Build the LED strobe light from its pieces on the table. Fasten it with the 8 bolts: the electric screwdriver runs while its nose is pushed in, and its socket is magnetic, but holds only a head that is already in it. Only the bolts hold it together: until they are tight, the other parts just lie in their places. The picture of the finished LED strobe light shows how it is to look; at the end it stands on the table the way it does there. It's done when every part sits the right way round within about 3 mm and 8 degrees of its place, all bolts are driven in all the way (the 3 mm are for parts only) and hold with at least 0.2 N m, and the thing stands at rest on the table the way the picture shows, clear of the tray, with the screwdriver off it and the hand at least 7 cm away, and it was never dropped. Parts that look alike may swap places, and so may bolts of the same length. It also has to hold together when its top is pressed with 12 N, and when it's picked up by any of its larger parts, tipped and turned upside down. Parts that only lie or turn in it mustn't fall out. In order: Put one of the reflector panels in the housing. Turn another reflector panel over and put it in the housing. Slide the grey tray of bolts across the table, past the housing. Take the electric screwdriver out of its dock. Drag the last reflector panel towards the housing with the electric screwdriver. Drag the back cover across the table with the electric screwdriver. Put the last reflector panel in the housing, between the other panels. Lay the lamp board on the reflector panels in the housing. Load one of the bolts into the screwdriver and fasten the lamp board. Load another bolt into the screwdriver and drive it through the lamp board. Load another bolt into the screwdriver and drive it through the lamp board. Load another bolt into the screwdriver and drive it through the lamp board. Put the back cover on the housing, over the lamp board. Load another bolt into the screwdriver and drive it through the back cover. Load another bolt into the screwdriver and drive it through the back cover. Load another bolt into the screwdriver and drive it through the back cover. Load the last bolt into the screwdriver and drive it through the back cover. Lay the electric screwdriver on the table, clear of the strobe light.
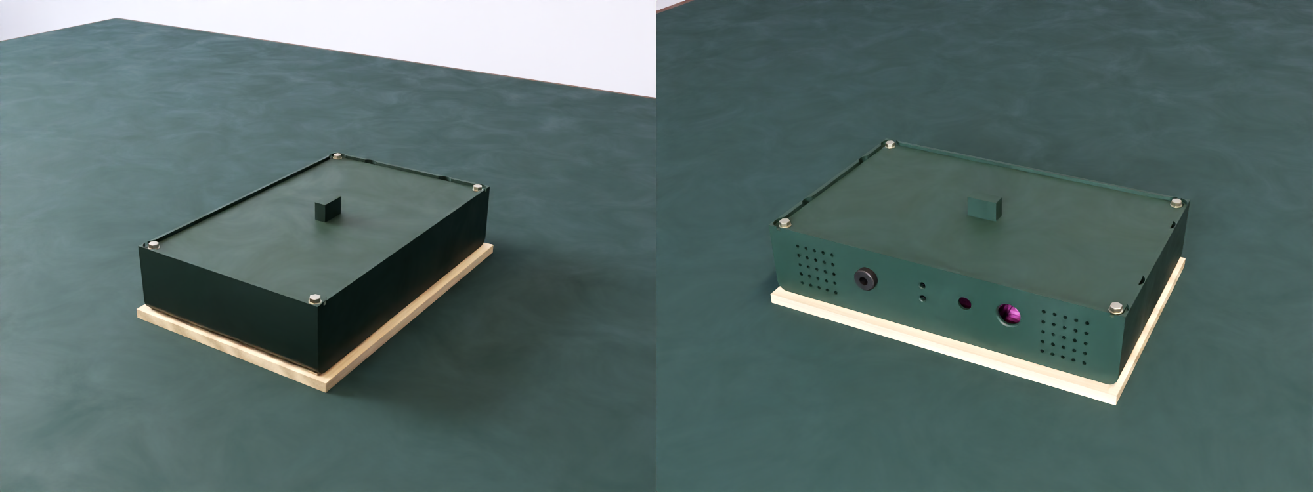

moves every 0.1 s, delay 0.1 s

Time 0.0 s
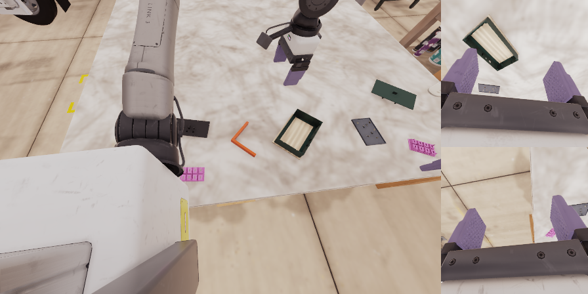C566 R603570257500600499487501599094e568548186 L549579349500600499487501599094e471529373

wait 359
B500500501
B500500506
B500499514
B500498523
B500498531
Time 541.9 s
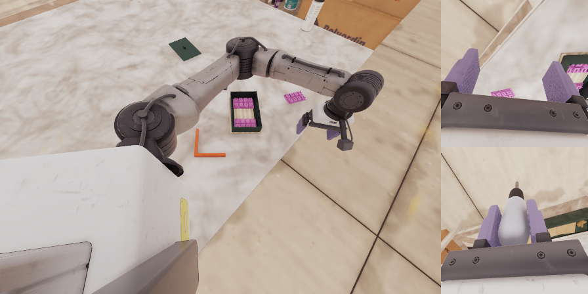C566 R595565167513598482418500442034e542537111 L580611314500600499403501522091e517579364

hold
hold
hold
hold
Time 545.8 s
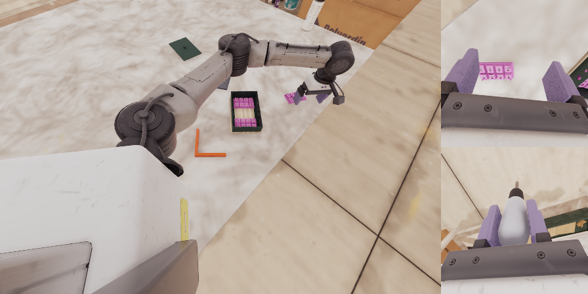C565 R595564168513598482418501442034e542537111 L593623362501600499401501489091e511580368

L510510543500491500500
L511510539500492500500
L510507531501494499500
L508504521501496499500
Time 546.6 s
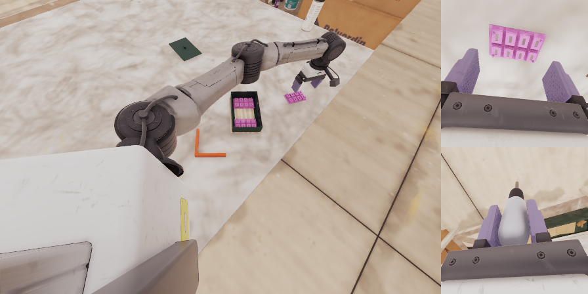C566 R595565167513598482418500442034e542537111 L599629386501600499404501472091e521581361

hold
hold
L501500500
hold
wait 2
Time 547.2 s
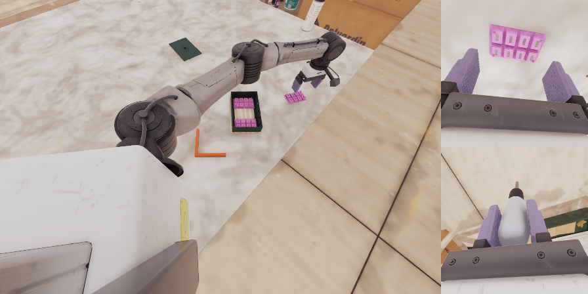C566 R595565167513598482418500442034e542537111 L599629386501600499404501472091e522581361

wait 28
L500502500
L500506499
L499514499
L498522499
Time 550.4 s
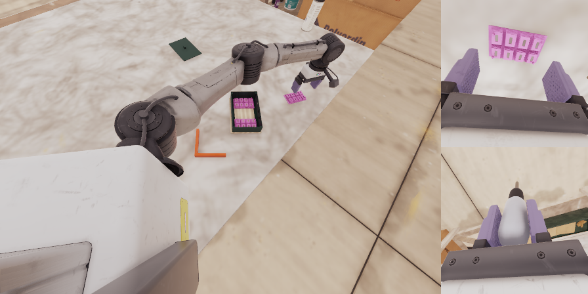C565 R595565167513598482418500442034e542537111 L599631386501600499404501472091e521581360

L498525500501499500500
L498522501
L499517501
L500513501
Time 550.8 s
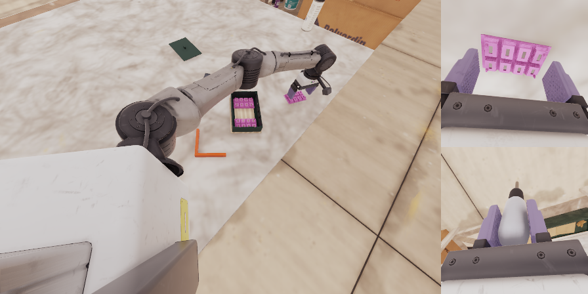C566 R595565167513598482418500442034e542537111 L598641386501600500404501471091e521586360

L501509500
L500506500
L500503500
hold
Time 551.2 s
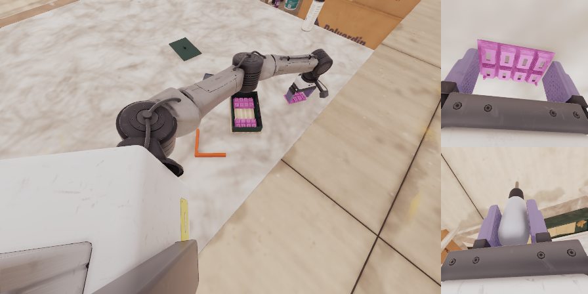C566 R595565167513598482418500442034e542537111 L598644386501600500404501471091e522588359

hold
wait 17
L501500500500500500495
hold
hold
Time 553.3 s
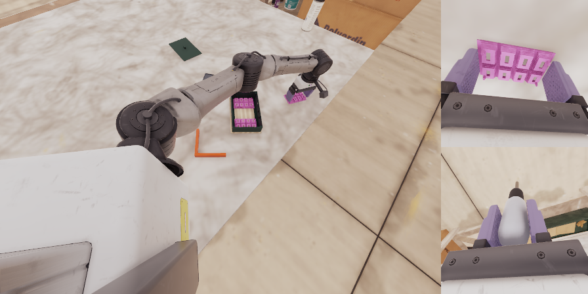C566 R595565167513598482418500442034e542537111 L598645387501600500404501471091e522588359

hold
L500500500500500500495
hold
hold
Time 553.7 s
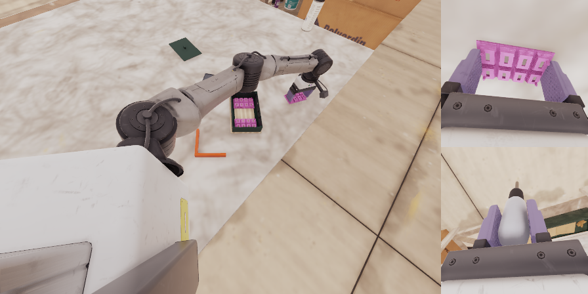C566 R595565167513598482418500442034e542537111 L598644387501600500404501471085e522588359

hold
L500500499500500500495
hold
L500500500
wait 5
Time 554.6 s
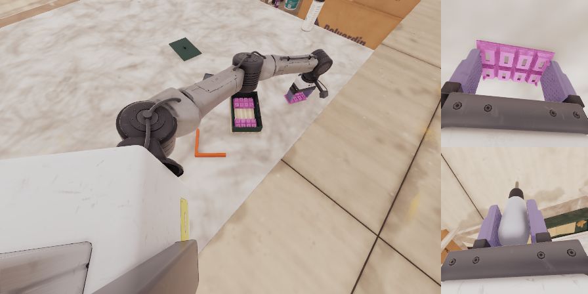C566 R595565167513598482418500442034e542537111 L598644386501600500404501471084e522588359

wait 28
L500496500
L500490500
L500479500
L500470500
L492467498500501500500
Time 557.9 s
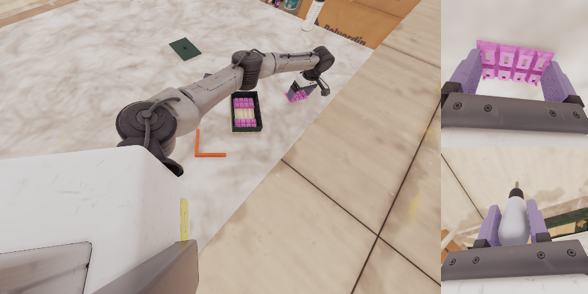C566 R595565167513598482418500442034e542537111 L598640386501600500404501471084e521586360

L481469494499502500500
L468481489499504501500e460491527
L458494485499505501500
L453501483499505501500
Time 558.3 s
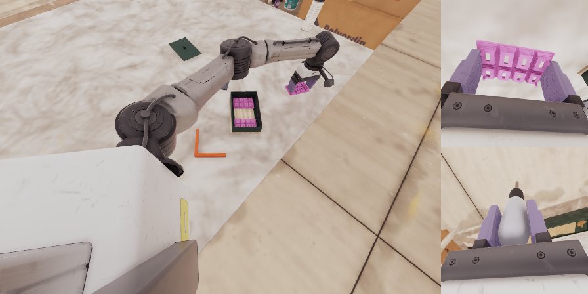C565 R595564167513598482418500442034e542537111 L590627384501600500403501474084e510581368

L452500483499505500500
L452501484499506500500
L452502484499506501500
L452503484499505501500
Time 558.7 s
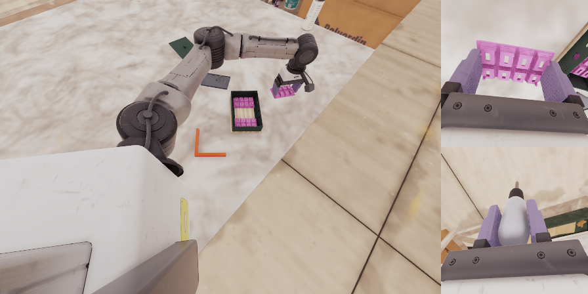C566 R595564167513598482418500442034e542536111 L570627377501600500402501482084e488579378

L452503484500505501500
L452503484499505501500
L452502484499506500500
L452501484499506500500
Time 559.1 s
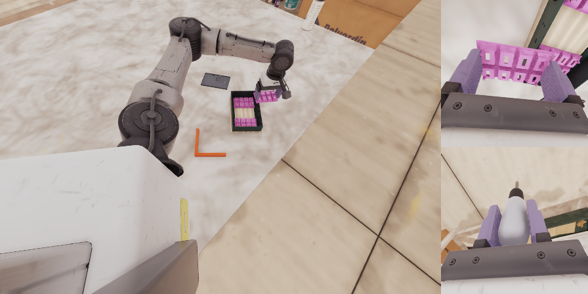C566 R595564167513598482418500442034e542536111 L550628371500600500401500490084e470574381

L453501483499505501500
L459502485499504501500
L469502488500503500500
L481501493500502500500
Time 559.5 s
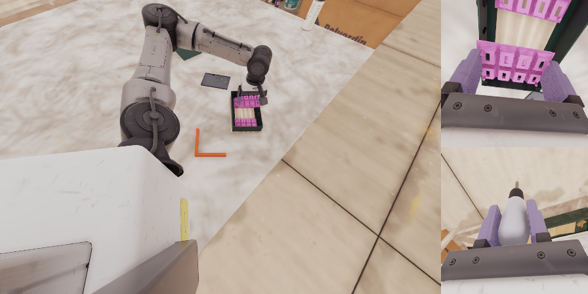C566 R595564167513598482418500442034e542536111 L530628364500600500400500497084e453566381

L491500497
L497500499
hold
hold
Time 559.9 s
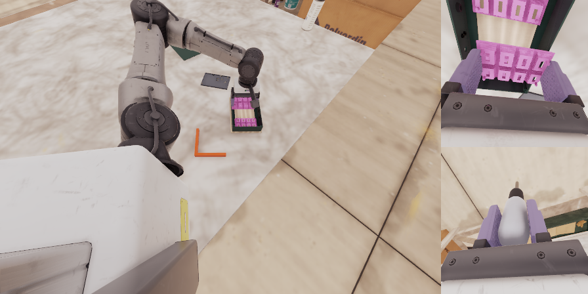C566 R595564167513598482418500442034e542536111 L525628362500600500400500499084e448564380

hold
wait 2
L501500500500501500500
hold
hold
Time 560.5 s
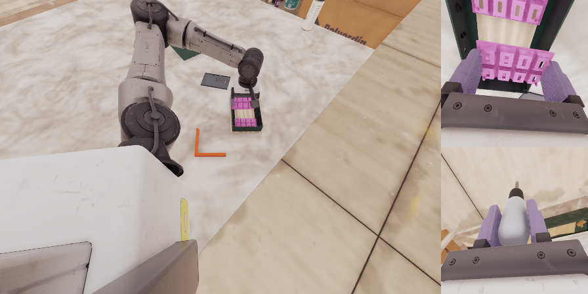C566 R595564167513598482418500442034e542536111 L525628362500600500400500500084e448564381

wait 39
L501500499
L505501496
L509503494499500500500
L511511493
L509519494
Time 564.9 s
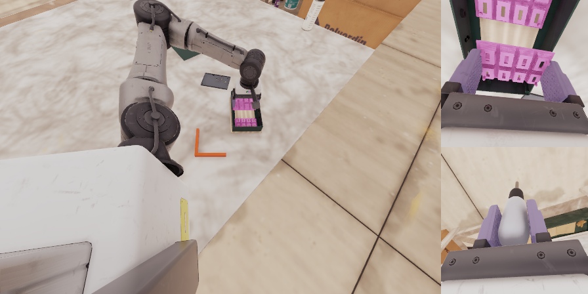C566 R595564167513598482418500442034e542536111 L527629361500600499400500500084e450565381

L504523496
L500523499
L500518500
L501511500
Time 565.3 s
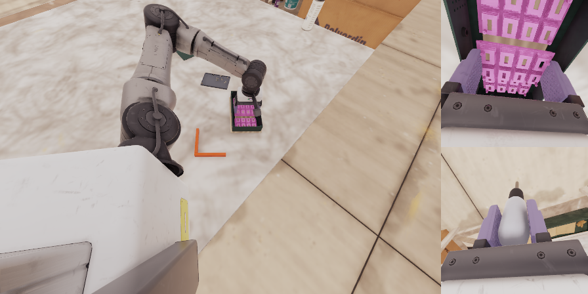C566 R595564167513598482418500442034e542536111 L529639359500600499400500500084e455568382

L501506500
L501504500
L500502500
L500502500
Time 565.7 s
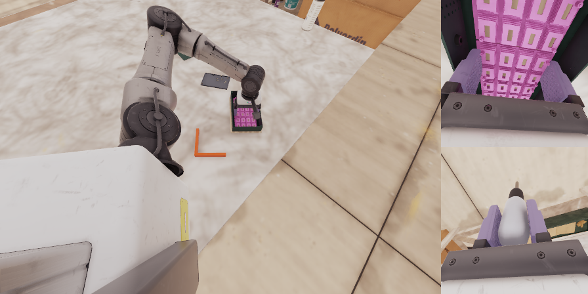C566 R595564167513598482418500442034e542536111 L529642359500600499400500500085e456569382

hold
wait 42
L500502500500500501514
L500502500500500501505
hold
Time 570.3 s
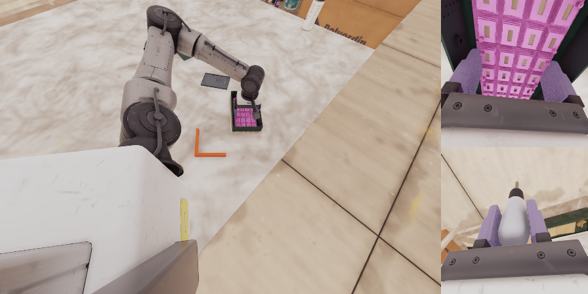C565 R595564167513598482418500442034e542536111 L529642359501600498400501500084e455569382

hold
hold
hold
hold
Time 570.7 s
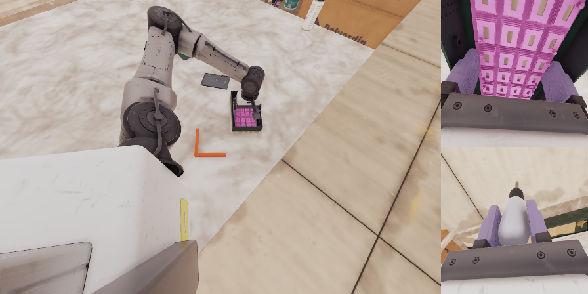C566 R595564167513598482418500442034e542536111 L529642359500600499400500500089e456569382

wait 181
L500498500
L500495500
L500489500
L501484501
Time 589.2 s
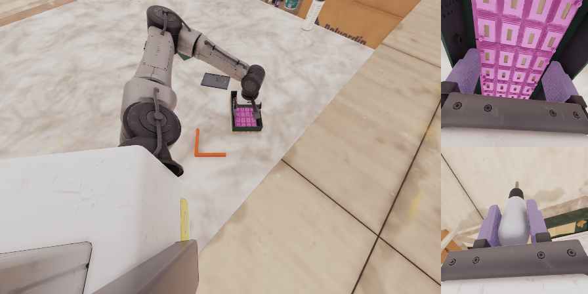C566 R595564167513598482418500442034e542536111 L529640359500600499400500500089e455568382

L501479502
L501473501
L500472500
L500476500
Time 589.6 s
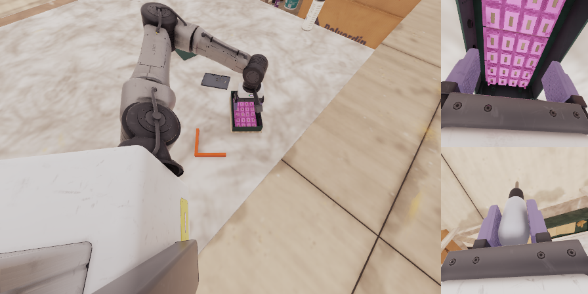C566 R595564167513598482418500442034e542536111 L529630360500600499400500500089e453567381

L500484500
L500492499
L501497499
hold
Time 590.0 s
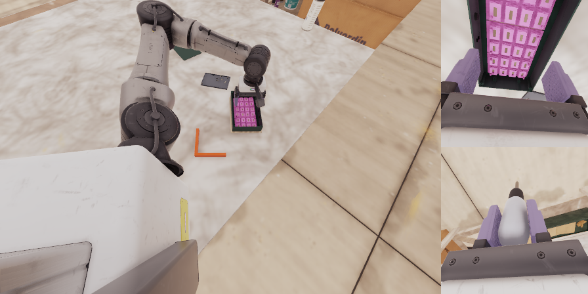C566 R595564167513598482418500442034e542536111 L529625359500600499400500500089e452565381

hold
L500500500
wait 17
B501499502
B504495510
B509488521
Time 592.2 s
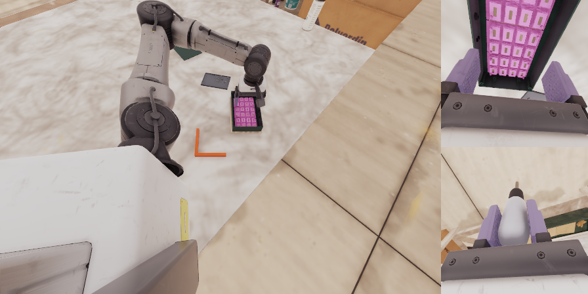C565 R595564167513598482418500442034e542536111 L529624359500600499400500500089e452565381

B514482532
B518476542
B521469552
B524463560
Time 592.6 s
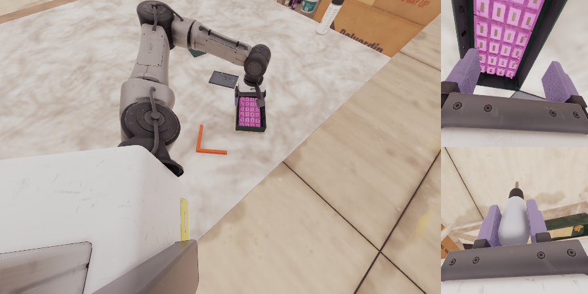C565 R595564167513598482418500442034e539536111 L529624359500600499400500500089e454565383

B526457567
B526452572
B525448576
B522444579
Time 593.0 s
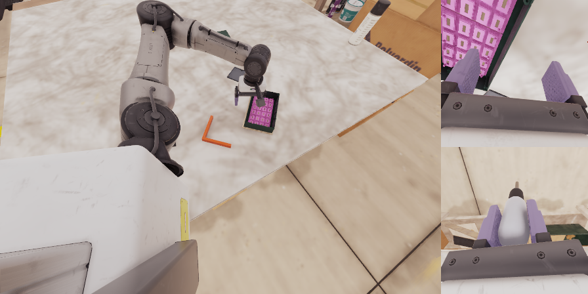C566 R595564167513598482418500442034e542536112 L529624359500600499400500500089e452565381

B519442581
B516442580
B512443577
B508445573
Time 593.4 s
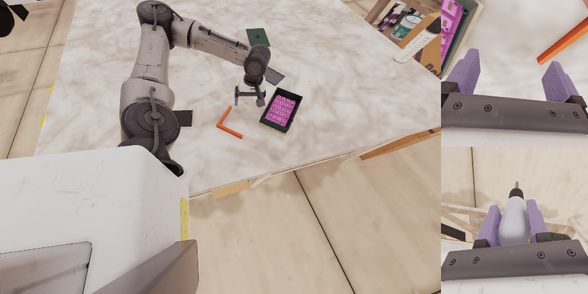C566 R595564167513598482418500442034e538536112 L529625359500600499400500500089e456565384

B504449569
B501454563
B499461554
B498468545
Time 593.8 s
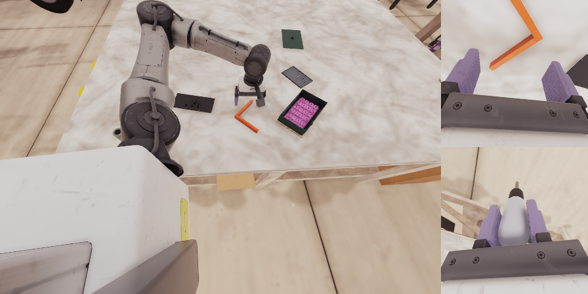C566 R595564167513598482418500442034e540536112 L529625359500600499400500500089e455565384

B498475535
B498483525
B498491514
hold
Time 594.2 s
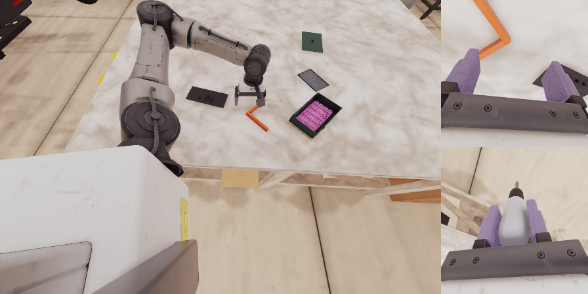C566 R595564167513598482418500442034e542536112 L529625359500600499400500500089e452565381

hold
hold
hold
hold
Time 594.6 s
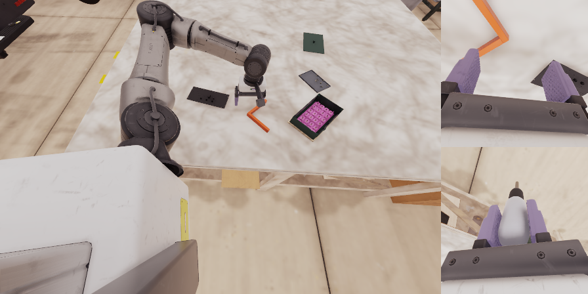C565 R595564168513598482418500442034e542536111 L529624360500600499400500500089e452565381

hold
hold
hold
hold
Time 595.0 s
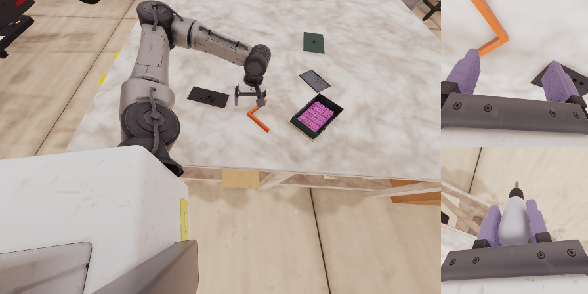C565 R595564167513598482418500442034e542536111 L529624359500600499400500500089e452565381

hold
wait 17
L498500501500500500497
L494500503500501500500
L487500507500503500505
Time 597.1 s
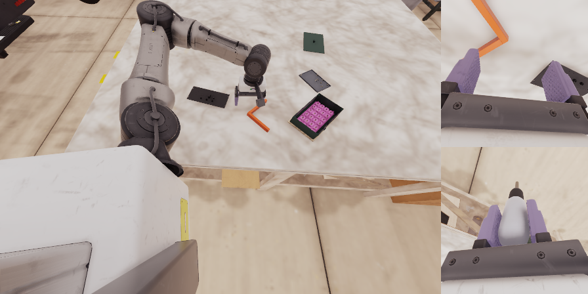C566 R595564167513598482418500442034e542536111 L529624360500600499400500500089e452565381

L480500513500505500500
L473499518500506500500
L467498521500506500495
L465498523500507500500
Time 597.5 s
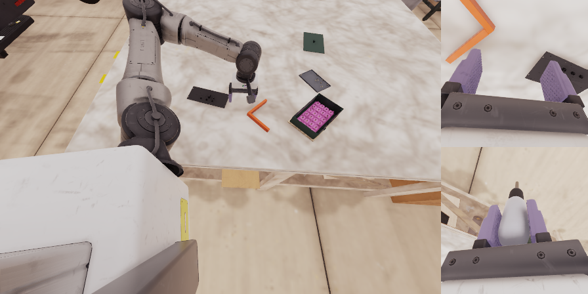C566 R595564167513598482418500442034e542536111 L521624365500600499400500506084e443560379

L464498523500508500495
L464498523501508500500
L464498522501507500495e469486484
L465499522500507500500
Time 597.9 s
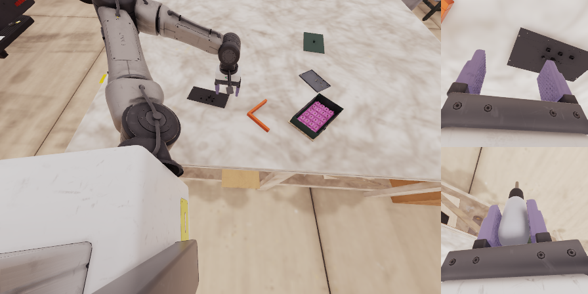C566 R595564167513598482418500442034e542536111 L506624375500600499402500517074e429551374

L466499522500507500495
L470498519500507501500
L476498515500505501495
L484499510500503500500
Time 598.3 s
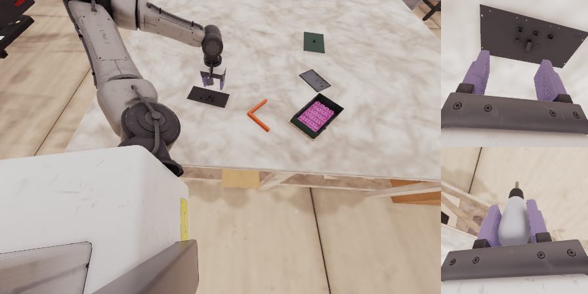C566 R595563167513598482418500442034e542536112 L491623384500600499404500528064e418545367

L492500505500502500495
L497500502
L500500501501500500495
hold
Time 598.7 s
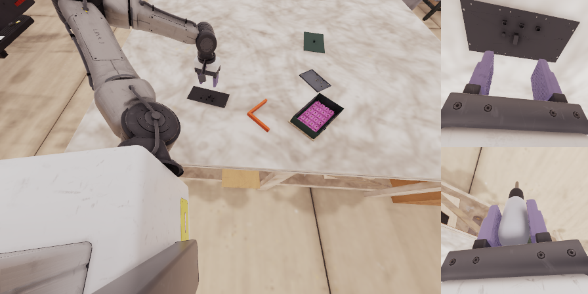C566 R595563167513598482418500442034e542536112 L487622387500600499405500531055e415544365

L500500500500500500495
hold
L500500500500500500495
hold
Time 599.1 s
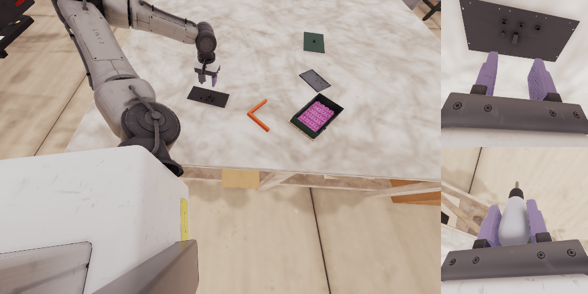C566 R595564167513598482418500442034e542536112 L486622387500600500405500531045e415544365

L501500499500500500495
hold
L500500500500500500495
hold
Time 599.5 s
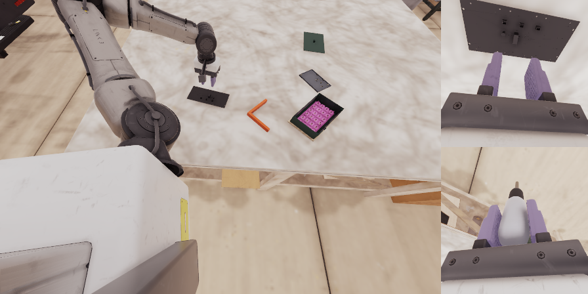C566 R595563167513598482418500442034e542536112 L487622387500600500405500531035e415544365

L500500500500500500495
hold
L501500500500500500495
hold
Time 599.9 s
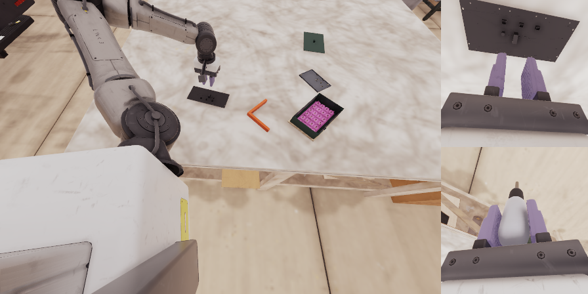C566 R595563167513598482418500442034e542536112 L486622387500600500405500531025e415544365

L500500500500500500496
hold
hold
hold
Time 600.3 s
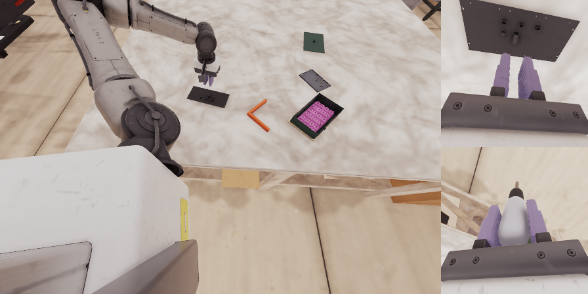C566 R595563167513598482418500442034e542536112 L486622387500600500405500531016e415544365

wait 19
L500503500
L500507501
L500516501500499500500
L500524501
L499529501e507510507
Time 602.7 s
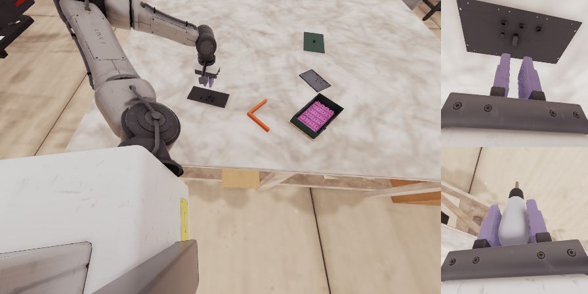C566 R595564167513598482418500442034e542536112 L486626387500600500405500530016e416545366

L498529501
L499525501
L501520501
L501514500
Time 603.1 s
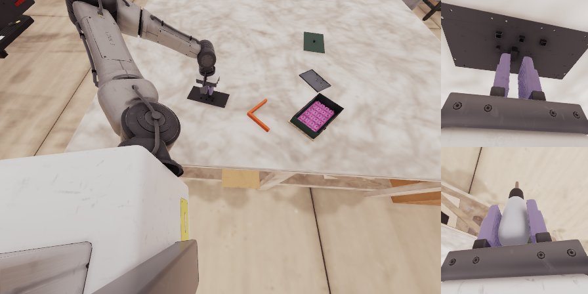C566 R595563167513598482418500442034e542536112 L486638388500600500405500530016e420548369

L500511500
L500507500
L500504500
hold
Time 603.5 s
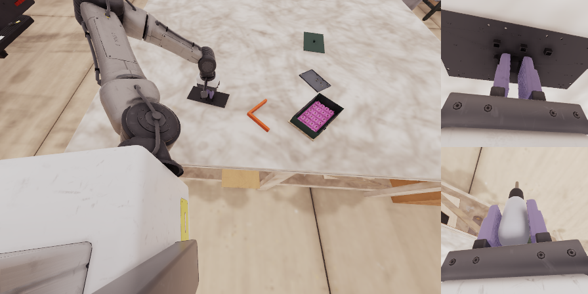C566 R595563167513598482418500442034e542536112 L486643388500600500405500530016e422550370

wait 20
L500501500500500500494
hold
L501500500500500500494
hold
L500500499500500500495
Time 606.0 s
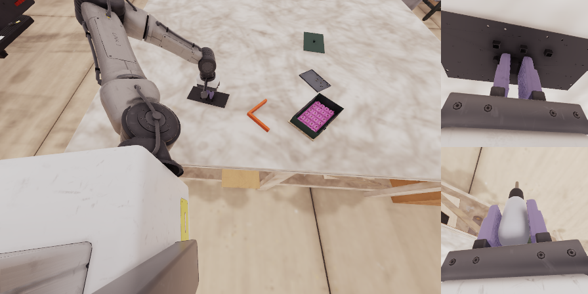C566 R595563167513598482418500442034e542536112 L486643388500600500405500530013e422550370

L500501499500500500497
L500501500500500500497
hold
hold
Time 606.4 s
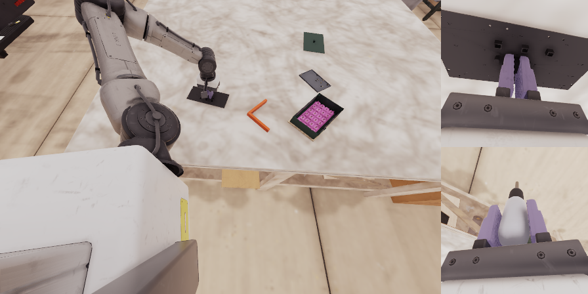C566 R595564167513598482418500442034e542536112 L486643388500600500405500530007e422550370

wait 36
L499496499
L499489499
L500478500
L502468501e487494492
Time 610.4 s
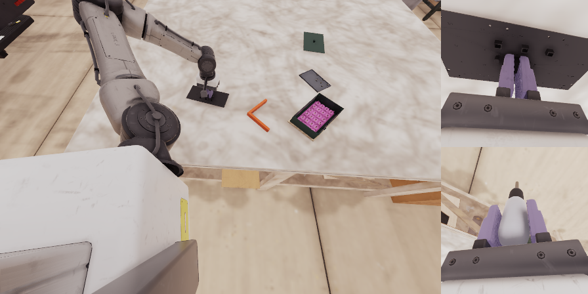C566 R595563167513598482418500442034e542536112 L486641387500600500405500530007e421549370

L510466497499498500500
L521470493499495500500
L534482488500492500500
L544493485500490500500
